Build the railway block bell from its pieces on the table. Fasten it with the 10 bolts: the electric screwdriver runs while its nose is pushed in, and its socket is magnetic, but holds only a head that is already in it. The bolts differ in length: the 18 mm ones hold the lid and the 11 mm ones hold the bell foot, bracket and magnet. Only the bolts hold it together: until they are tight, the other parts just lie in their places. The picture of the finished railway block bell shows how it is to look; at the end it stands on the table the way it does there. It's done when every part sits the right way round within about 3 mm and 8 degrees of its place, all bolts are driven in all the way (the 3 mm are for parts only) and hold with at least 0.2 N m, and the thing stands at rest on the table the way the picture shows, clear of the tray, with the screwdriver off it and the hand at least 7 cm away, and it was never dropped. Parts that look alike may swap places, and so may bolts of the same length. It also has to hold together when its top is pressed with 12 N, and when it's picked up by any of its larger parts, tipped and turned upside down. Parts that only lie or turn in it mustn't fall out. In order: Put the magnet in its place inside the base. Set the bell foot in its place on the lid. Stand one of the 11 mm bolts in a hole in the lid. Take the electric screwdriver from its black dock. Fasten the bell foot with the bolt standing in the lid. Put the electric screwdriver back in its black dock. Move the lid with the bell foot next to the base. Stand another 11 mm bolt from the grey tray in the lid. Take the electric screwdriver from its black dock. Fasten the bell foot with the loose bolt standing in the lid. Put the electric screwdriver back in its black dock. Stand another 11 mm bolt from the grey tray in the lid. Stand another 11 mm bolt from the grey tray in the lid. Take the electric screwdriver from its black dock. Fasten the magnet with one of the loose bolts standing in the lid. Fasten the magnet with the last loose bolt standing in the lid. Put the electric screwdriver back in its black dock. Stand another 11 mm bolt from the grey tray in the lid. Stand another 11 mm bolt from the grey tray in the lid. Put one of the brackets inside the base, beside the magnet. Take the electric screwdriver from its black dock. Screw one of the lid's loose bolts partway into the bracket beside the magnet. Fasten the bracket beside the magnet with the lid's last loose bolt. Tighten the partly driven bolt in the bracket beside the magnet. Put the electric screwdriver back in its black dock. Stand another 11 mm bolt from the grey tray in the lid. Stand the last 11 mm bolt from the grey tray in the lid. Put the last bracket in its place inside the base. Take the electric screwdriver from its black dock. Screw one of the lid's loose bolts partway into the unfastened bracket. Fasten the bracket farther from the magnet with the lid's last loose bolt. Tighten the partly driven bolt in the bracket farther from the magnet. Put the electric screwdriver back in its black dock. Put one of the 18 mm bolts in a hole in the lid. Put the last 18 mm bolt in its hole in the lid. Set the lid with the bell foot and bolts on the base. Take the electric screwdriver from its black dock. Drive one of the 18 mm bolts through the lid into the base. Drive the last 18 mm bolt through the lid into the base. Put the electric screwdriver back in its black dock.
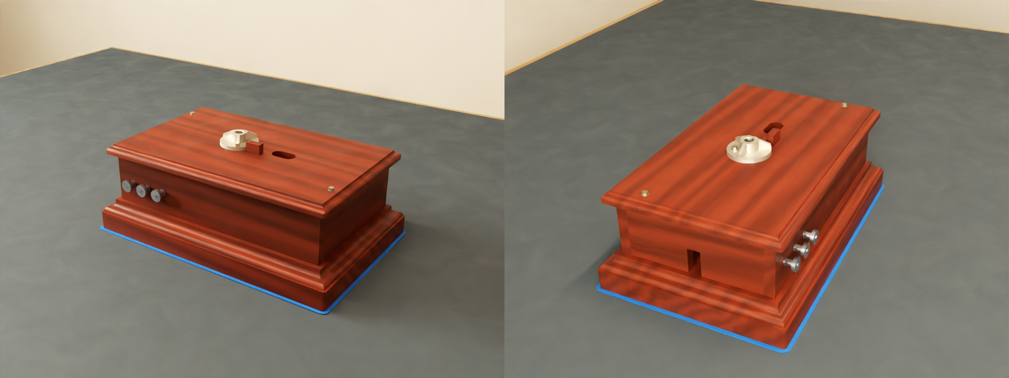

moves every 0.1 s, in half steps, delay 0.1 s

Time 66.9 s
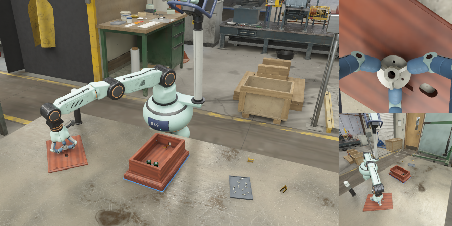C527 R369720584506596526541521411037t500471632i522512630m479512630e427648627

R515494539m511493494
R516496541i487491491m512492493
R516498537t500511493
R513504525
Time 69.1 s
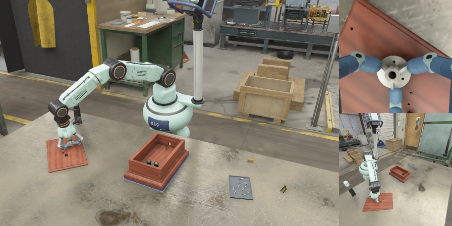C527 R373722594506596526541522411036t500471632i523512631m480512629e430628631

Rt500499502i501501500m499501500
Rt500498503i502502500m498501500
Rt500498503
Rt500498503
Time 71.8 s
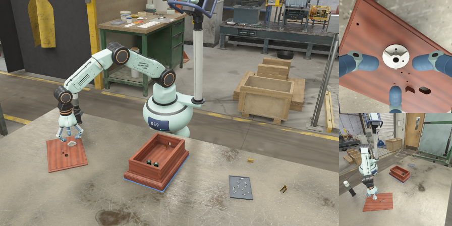C527 R372712594500600501540501408049t500467634i529516633m472516633e434609640

hold
hold
hold
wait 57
R501510502
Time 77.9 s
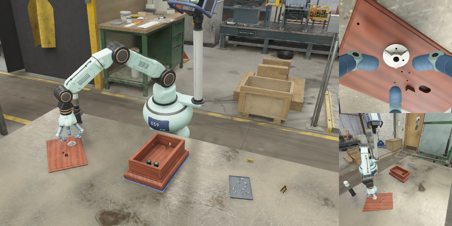C527 R373712594500600501540501408050t500467634i529516634m471516633e434609639

R501528502497502499500
R503538501
R504536503
R504530503
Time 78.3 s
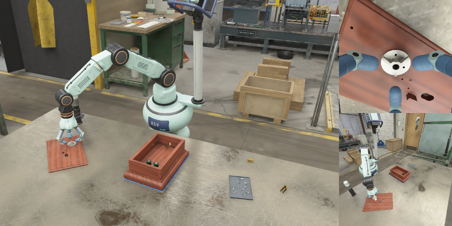C527 R373719595501600500539500408050t500467634i529516634m471516633e433611639

R501526502
R500518500
hold
hold
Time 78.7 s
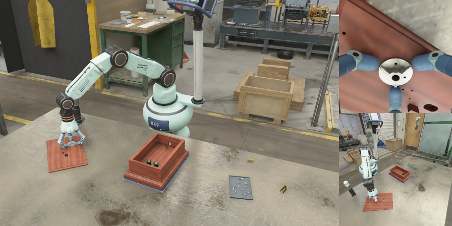C527 R373722595501600500539500408049t500467634i529516634m472516633e432613638

hold
Ri500501501m500501501
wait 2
R500502500i499500499m501500500
Rt500503500i496498499m504498499
Rt500508497i490494495m510494495
Rt500512495i485491492m515491492
Rt500510494
Rt500511494i485492491m515491491
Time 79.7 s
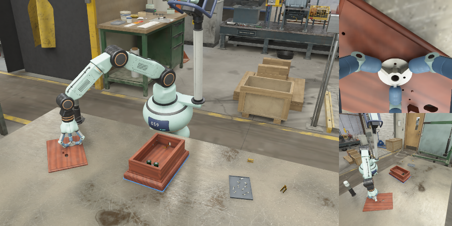C527 R373723595501600500539500408039t500472632i524513631m476513631e432613638

R500500500499502498500t500509495i487493493m513493493
Rt500511495i486492492m515492492
R500500500500500500500i485492491m515492491
hold
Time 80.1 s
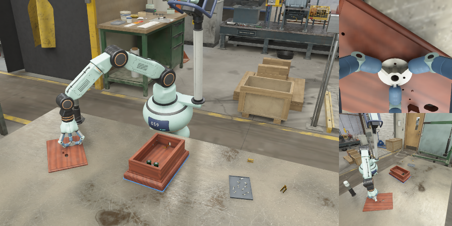C527 R373723595501600500539499408039t500472632i524513631m476513631e432613638

Rt500511494
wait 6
R500494500
R500482500
R494476487500502500500
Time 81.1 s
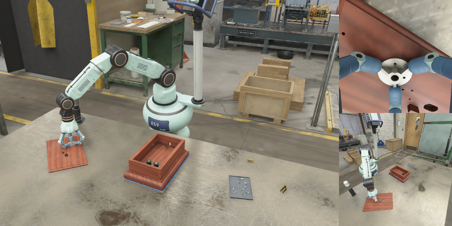C527 R373722595501600500539500408039t500472632i524513631m476513631e433612638

R486480469500504500500
R481490458
R478498457499502498500
R482500464
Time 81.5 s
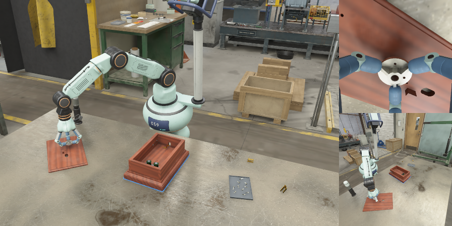C527 R370718588501600500537500407039t500472632i524513631m476513631e431618636

R488500477
R494500487
hold
hold
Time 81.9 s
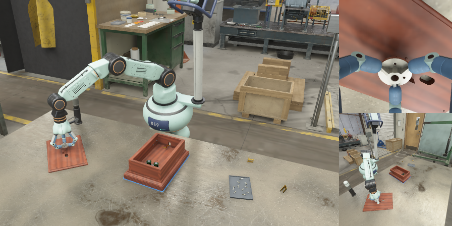C527 R368718584502600500537499407039t500472632i524513631m476513631e430622634

hold
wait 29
R499504498501500502500
R501516497504500503500
R501522497504498504500
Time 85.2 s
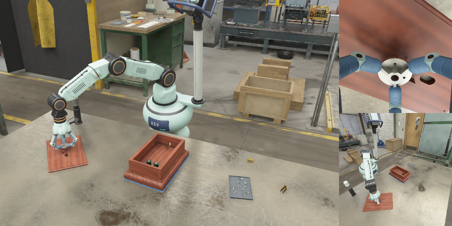C527 R368720584501600501537501407039t500472632i524513631m476513631e430623634

R501514497
R501504497
R501502497
hold
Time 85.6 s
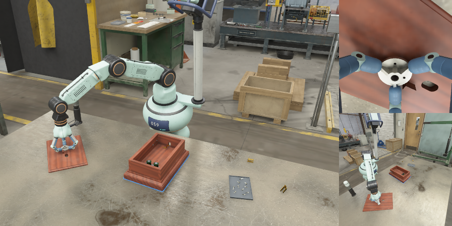C527 R368722583499600502537502407039t500472632i524513631m476513631e430624633

R500502500
R500504500
hold
R500500500
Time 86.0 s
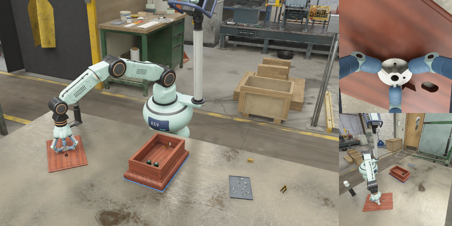C527 R368722583499600502537502407039t500472632i524513631m476513631e430625633

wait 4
Rt500510495i486493492m514492492
Rt500505498i493496497m507496497
Rt500499500i500500501m499500500
Rt500497500i502501500m498501500
Rt500496501i504502502m496502502
Ri503502501m497502502
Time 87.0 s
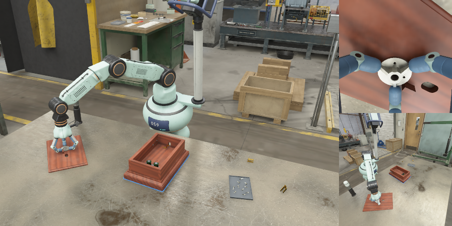C527 R368722583499600502537502407044t500469632i526514632m474514632e430625633

Rm498501501
Rm499501500
Rm499501500
Rt500499500
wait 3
R500492500
R500482500
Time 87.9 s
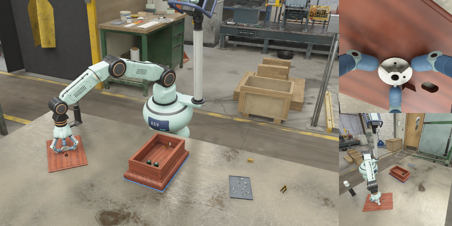C527 R368722583499600502537502407049t500467633i527515633m472516633e430624633

R500472500i501501501m500500501
R500466500t500500501
R500468500m500501501
R500474500
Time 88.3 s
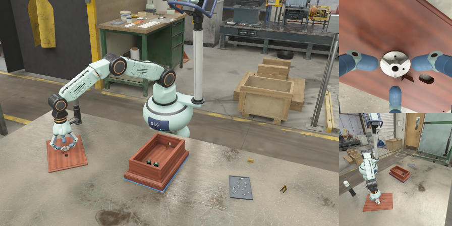C527 R368716583499600502537502407049t500467634i528516634m472516634e431621634

R500484500
hold
Rm499500500
R499500498
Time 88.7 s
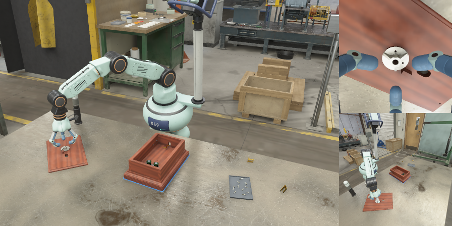C527 R368713583499600502537502407050t500467634i528516634m472517634e431620634

hold
R500500500
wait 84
R500498500
R500490500
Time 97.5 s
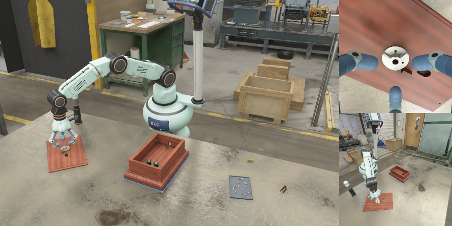C527 R368713583499600502537502407050t500467634i528516634m471517634e431620634

R501484502
R501482502
R500486500
R500492500
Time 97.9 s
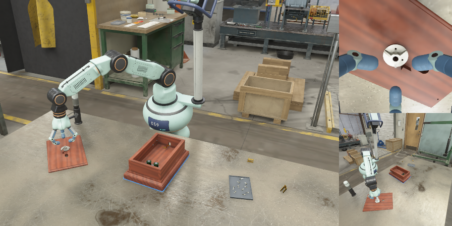C527 R368709583499600502537502407050t500467634i528516634m471517634e432618635

hold
hold
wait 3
B500504500
B501510500
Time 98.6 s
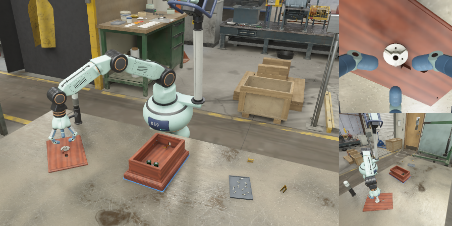C527 R368709583499600502537502407050t500467634i528516634m471517634e432618634

R502498499 B502516500
B503521500
B503526500
B503529500
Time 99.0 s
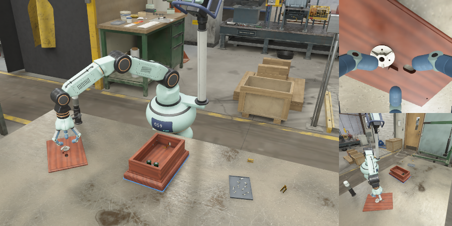C527 R376709579499600502537502407050t500467634i528516634m471517634e440618630

B503532501
B504534501
B504535500
B504534500
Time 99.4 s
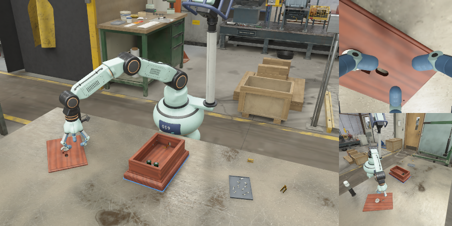C527 R389709571499600502538502407050t500467634i528516634m471517634e453618622

B504533500
B503530500
B503527500
B503523501
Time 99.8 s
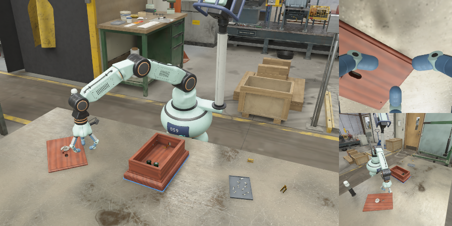C527 R401709564499600502538502407050t500467634i528516634m471517634e465618616

B502519501
B501513500
B501507500
hold
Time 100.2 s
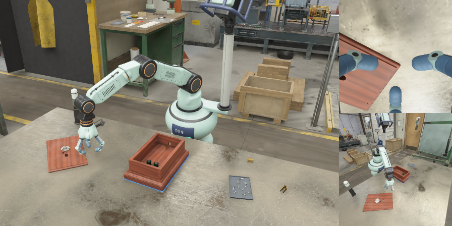C527 R407709561499600502538502407050t500467634i528516634m471517634e471618612

hold
hold
hold
hold
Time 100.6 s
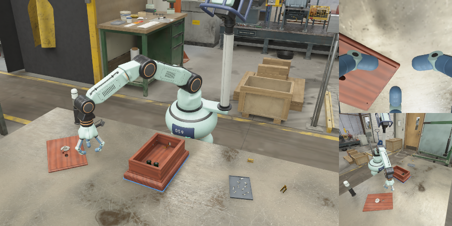C527 R407709561499600502538502407050t500467634i528516634m471517634e470618613

hold
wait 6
R504494498500498500500t500501499i500500499m501500499
R510484497500494500500
R525474492500490500500t500502499i498499499m502499499
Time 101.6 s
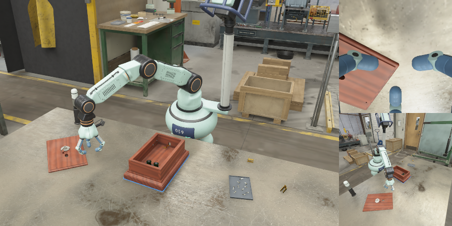C527 R408707560499600502541502409049t500468633i528516633m472516633e471617613

R551472486499484498500t500504499i494497498m506496498
R573472481499480498500t500508497i489494495m510494495
R587474477500478500500t500512494i484491491m516491491
R592476474501478497500t500510495i488493493
